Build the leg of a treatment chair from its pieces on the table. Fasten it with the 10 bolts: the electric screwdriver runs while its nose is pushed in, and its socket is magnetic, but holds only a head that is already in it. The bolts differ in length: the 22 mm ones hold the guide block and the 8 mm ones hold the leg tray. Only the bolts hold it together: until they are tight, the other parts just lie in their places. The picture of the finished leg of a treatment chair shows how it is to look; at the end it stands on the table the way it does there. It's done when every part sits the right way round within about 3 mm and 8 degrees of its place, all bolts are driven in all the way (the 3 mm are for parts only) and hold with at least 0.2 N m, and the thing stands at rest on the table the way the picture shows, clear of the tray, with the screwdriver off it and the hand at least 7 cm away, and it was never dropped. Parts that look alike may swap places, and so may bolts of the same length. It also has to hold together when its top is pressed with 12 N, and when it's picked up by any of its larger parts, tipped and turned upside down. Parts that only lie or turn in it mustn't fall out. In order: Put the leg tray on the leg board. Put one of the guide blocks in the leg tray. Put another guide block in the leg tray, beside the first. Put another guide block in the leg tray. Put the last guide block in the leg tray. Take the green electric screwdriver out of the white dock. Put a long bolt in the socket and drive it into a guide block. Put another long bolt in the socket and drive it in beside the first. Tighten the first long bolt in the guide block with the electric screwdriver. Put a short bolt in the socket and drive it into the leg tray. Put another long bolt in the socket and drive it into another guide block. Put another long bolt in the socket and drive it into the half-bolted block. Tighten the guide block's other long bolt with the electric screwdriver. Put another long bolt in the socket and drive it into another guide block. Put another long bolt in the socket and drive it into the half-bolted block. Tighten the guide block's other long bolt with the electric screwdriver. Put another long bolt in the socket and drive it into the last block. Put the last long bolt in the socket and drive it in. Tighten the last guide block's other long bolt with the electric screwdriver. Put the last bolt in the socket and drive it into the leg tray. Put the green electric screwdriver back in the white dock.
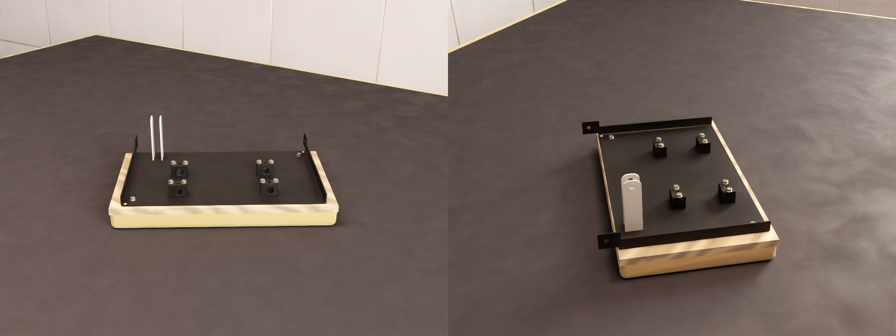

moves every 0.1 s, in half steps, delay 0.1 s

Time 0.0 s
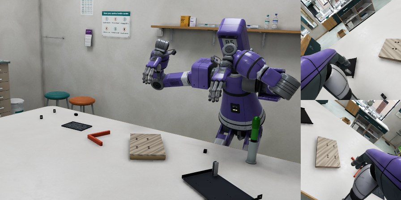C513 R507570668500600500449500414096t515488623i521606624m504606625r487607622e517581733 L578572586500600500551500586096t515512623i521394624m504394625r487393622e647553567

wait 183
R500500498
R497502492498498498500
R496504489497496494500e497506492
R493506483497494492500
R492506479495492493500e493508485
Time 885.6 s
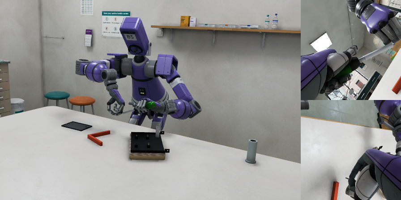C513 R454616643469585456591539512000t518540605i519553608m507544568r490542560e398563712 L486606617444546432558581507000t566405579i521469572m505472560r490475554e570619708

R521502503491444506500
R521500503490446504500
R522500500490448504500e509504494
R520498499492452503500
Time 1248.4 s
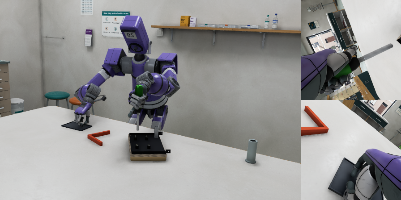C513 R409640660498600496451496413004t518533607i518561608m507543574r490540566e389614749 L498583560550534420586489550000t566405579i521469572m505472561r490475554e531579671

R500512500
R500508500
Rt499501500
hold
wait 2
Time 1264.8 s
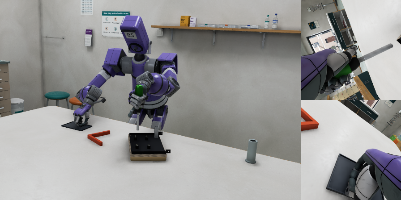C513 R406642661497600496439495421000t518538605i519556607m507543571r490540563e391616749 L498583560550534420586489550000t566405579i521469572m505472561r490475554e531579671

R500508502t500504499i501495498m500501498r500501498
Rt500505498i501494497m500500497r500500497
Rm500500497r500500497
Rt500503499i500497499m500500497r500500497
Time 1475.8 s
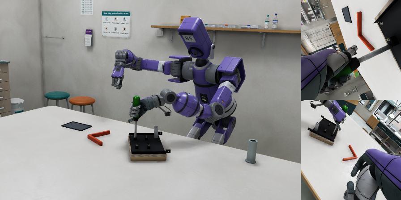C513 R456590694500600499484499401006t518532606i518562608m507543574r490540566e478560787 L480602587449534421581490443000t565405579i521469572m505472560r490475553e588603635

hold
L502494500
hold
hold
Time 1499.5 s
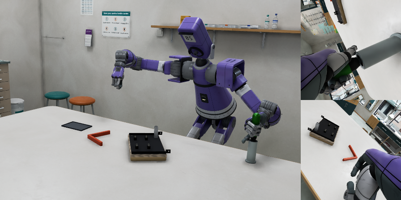C513 R456590694500600499484499401006t518532606i518562608m507543574r490540566e478560787 L621608553504534406600490500000t564404579i521469571m505472560r490475554e669616659

L502512500
L502498500
L502494498
L502494498
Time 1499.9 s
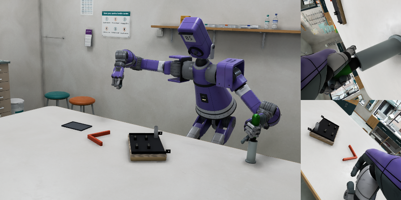C513 R456590694500600499484499401006t518532606i518562608m507543574r490540566e478560787 L621609553504535406600490501000t564404578i521469571m505472560r490475554e669616659

hold
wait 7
Li500500496m500498497r499498497
Li500491512m500493517r499494517
Li501471526m500475540r499479539
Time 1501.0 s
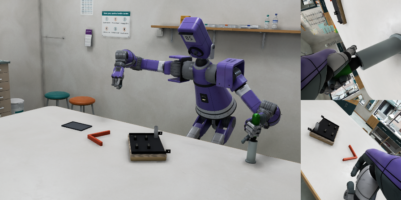C513 R456590694500600499484499401006t518532606i518562608m507543574r490540566e478560787 L621609553504534406600490501000t564404578i521467575m505471564r489474558e669616659

Li502457529m500448546r498452547
Li502461517m500447530r498453532
Lt501501501i501474507m500468511r498464512
Li500490502r499487502
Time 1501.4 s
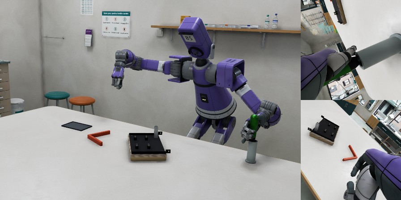C513 R456590694500600499484499401006t518532606i518562608m507543574r490540566e478560787 L621609553504534406600490500000t563404579i523421604m505416611r487423606e669616659

Lt502501501i500498501r500498500
Lm500501500
hold
Lr500501500
Lt501501501
hold
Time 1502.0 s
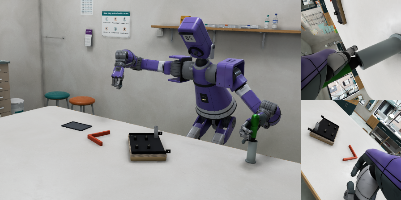C513 R456590694500600499484499401006t518532606i518562608m507543574r490540566e478560787 L621609553504534406600490500000t566405580i523419605m505416611r487422606e669616659

Lt501502501
Lt499500500
hold
L502500502496500501500t500501500
L505498505493500505500t500501500
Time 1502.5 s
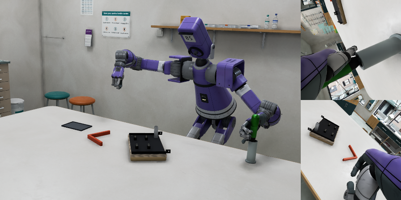C513 R456590694500600499484499401006t518532606i518562608m507543574r490540566e478560787 L621608553504534406600490500000t564404580i523419605m505416611r487422606e669616659

L506498513488500510500
L504496524486500513500t501501500
L500496535488500510500t500500501
L491492544491500506500t501500500
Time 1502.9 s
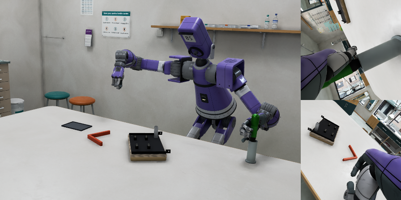C513 R456590694500600499484499401006t518532606i518562608m507543574r490540566e478560787 L622607558502526403600498501000t564405580i523419605m505416611r487422606e668620666

L484494551
L480494552
L482496548
L486496535e490514524
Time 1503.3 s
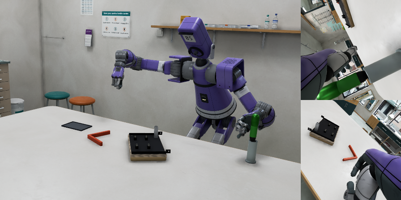C513 R456590694500600499484499401006t518532606i518562608m507543574r490540566e478560787 L618606568502524403600499501000t564405580i523419605m505416611r487422606e668624674

L492498522
hold
hold
hold
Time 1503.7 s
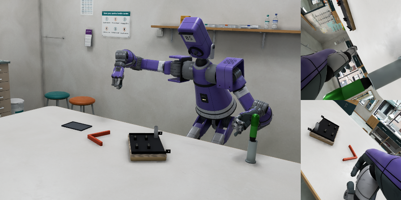C513 R456590694500600499484499401006t518532606i518562608m507543574r490540566e478560787 L617606571502524403600499501000t564405580i523419605m505416611r487422606e667625676

hold
hold
hold
hold
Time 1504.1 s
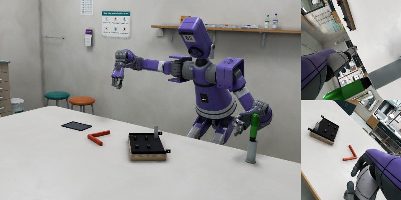C513 R456590694500600499484499401006t518532606i518562608m507543574r490540566e478560787 L617606571502524403600499501000t564405580i523419605m505416611r487422606e667625676

hold
hold
hold
hold
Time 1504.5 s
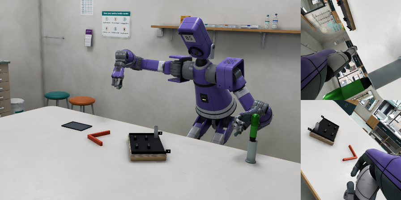C513 R456590694500600499484499401006t518532606i518562608m507543574r490540566e478560787 L617606571502524403600499501000t564405580i523419605m505416611r487422606e667625676

done
